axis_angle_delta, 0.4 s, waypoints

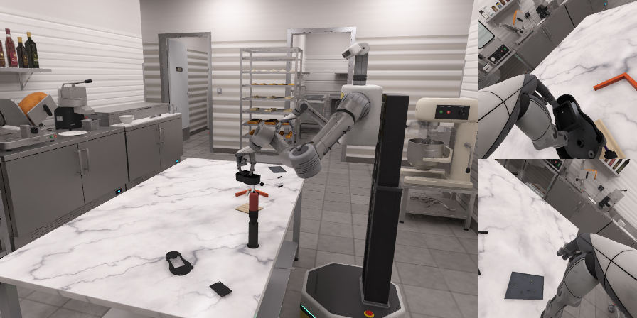R 484 -541 1028, 0 0 -100, 100 6 0, 104, tips 9 -10 133, 25 112 135, 6 113 135, -11 113 131. L 563 226 961, 2 -1 -100, -94 33 -2, 30, tips 13 -17 134, 16 -80 135, 7 -48 68, -11 -47 60. Base. Camera 140 1751 1424, 28 -93 -24, -96 -29 0

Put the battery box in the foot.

right position: 0.0 0.0 0.0; thumb: 0.0 0.0 0.0; index: 0.0 0.0 0.0; middle: 0.0 0.0 0.0; ring: 0.0 0.0 0.0
left position: 0.1 0.2 -1.2; rotation: -0.57 0.45 -0.68 1.2; gripper: 1.5; thumb: -0.2 -1.6 -0.3; index: 0.2 1.5 -0.3; middle: 0.0 0.0 0.0; ring: 0.0 0.1 0.0
